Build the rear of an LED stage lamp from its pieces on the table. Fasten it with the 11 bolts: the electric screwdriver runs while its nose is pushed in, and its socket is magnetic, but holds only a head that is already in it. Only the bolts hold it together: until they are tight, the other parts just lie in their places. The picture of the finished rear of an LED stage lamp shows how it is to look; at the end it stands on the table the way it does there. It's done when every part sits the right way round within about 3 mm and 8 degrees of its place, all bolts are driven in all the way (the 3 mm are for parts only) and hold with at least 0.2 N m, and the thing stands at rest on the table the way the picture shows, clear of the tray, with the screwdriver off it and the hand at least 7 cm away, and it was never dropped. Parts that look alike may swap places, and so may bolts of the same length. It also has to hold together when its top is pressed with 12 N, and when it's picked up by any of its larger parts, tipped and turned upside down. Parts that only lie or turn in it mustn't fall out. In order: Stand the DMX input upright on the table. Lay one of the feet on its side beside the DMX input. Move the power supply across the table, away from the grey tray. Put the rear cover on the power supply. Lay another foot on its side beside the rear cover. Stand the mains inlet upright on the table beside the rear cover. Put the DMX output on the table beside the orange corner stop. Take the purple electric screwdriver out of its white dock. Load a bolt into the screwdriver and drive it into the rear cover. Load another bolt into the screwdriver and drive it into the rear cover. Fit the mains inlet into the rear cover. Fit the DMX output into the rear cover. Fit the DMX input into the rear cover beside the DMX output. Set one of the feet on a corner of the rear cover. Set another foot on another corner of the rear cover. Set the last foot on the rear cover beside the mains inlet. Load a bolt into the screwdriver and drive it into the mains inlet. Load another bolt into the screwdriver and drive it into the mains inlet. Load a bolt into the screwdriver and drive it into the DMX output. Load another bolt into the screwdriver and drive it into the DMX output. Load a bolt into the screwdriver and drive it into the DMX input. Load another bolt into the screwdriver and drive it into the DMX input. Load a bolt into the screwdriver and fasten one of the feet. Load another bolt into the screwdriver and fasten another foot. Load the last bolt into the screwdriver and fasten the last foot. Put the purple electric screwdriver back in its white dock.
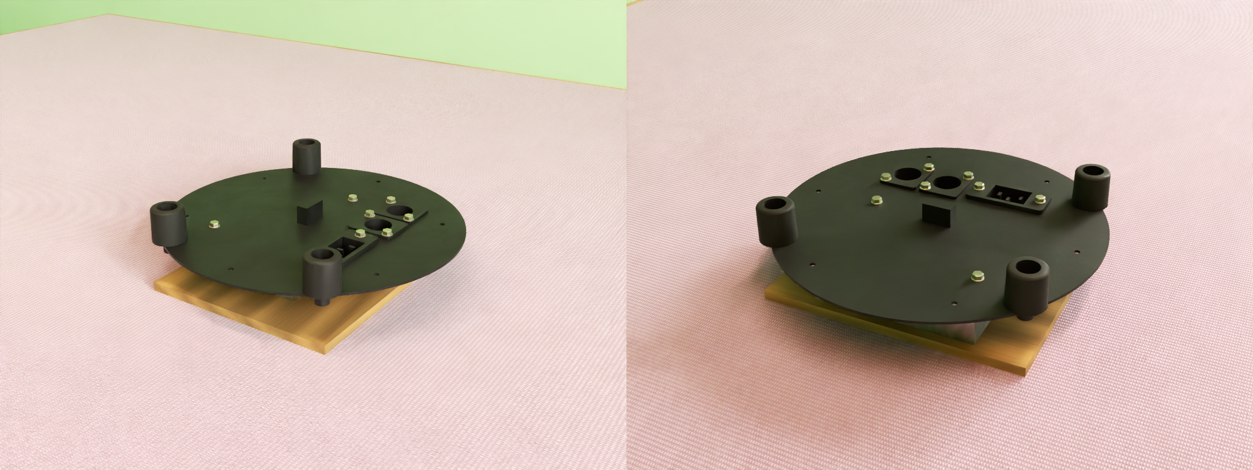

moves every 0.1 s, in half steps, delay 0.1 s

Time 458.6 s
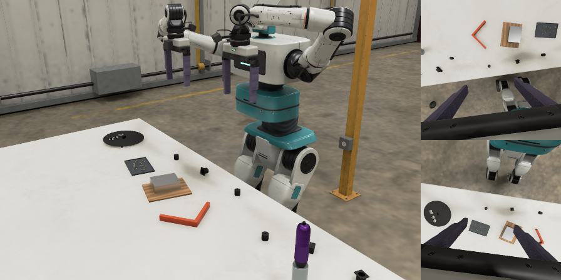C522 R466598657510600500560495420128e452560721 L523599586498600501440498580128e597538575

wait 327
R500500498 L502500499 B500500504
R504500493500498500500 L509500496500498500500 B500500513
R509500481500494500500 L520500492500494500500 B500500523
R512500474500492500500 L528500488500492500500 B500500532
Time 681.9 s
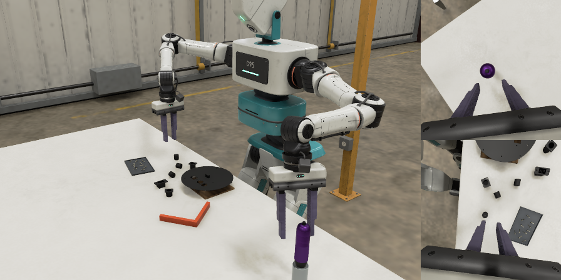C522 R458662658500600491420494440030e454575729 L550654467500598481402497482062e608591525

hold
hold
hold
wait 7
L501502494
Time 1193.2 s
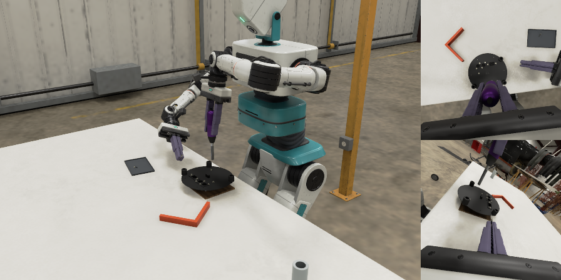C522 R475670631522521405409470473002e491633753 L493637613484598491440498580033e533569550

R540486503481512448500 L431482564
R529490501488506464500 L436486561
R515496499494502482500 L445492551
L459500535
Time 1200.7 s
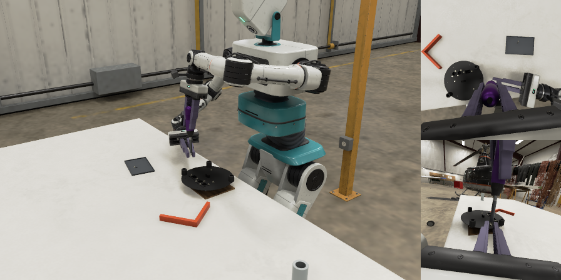C522 R481668633520505402402495480012e500637754 L477641630483598491441497580033e521571567

R496504516
R498502508
hold
hold
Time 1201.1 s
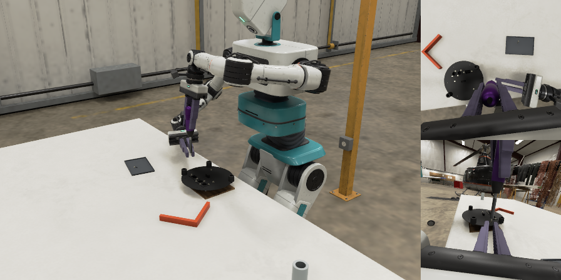C522 R480668635520505402402495480012e501637755 L477641629483598491441497580033e521571567

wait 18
R500500500500500500497 L502498500
R492500508505500497500 L516496493
R481502518510502492505 L532494485
R466506513528506478500 L553492478
R454512503548512464500 L566492472
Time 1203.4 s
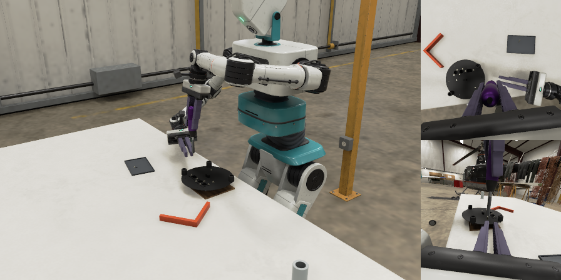C522 R477669637519511403402502481007e495632757 L482641627483598492441497580033e524571562

R445512499555518460500 L559500475
R443512499555522460500 L543510482e518496476
R442512501554526461500 L527518490
R444510503553530465500e449470472 L511522496
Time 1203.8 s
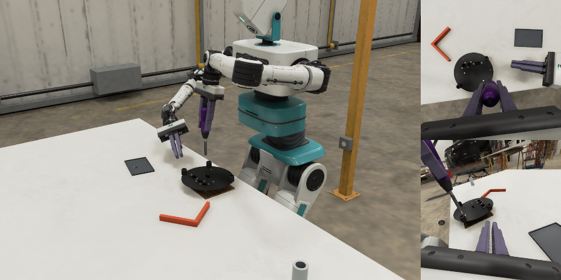C522 R463670635514549414408539507007e478618754 L494643622483598491441497580033e528570556

R443508505553536467500 L504524499500502498500
R441508505552540469500 L502520500
R437508504554544472500 L502512500500500500500
R437508504553548476500 L502504500
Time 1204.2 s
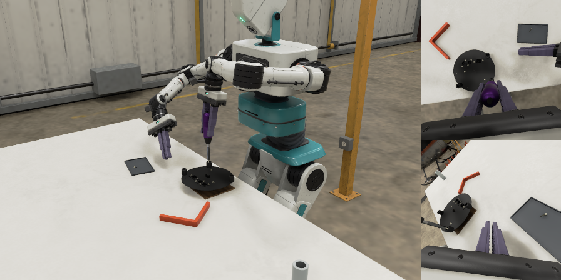C522 R450672634508574433423548543007e468616744 L495647622484598492441497581033e527572556

R439506506552552479500
R441506507551554483500
R441506505550556489500
R441506507549556493500
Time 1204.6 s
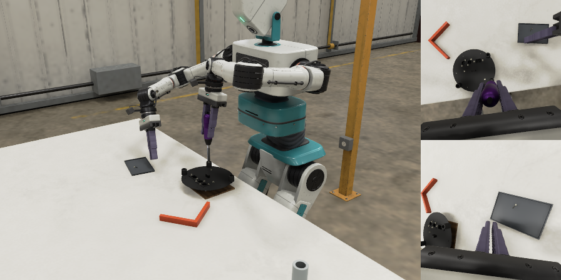C522 R435674633500594466456531584007e459615727 L495647622484598491441497581033e527573556

R445506507548558499500
R451506507546560505500
R464512504534544504500
R479522501516520502500
